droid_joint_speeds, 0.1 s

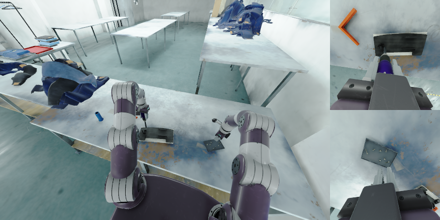R joints 5 60 1 82 8 35 105, 554 -215 134, 4 7 -100, -90 45 -1, 13. L joints 21 51 -7 90 0 46 -20, 510 357 228, 0 0 -100, 1 -100 0, 37. Torso joints 763. Base. Camera 21 27 881, 67 21 -71, 31 -95 0

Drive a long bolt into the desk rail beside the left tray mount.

[0.40, 0.64, 0.00, -0.68, 1.07, -0.03, -0.98, 0.86, 0.00, -0.01, 0.00, 0.01, 0.00, -0.01, -0.01, 1.00, 0.000, 0.000, 0.000, 0.00]
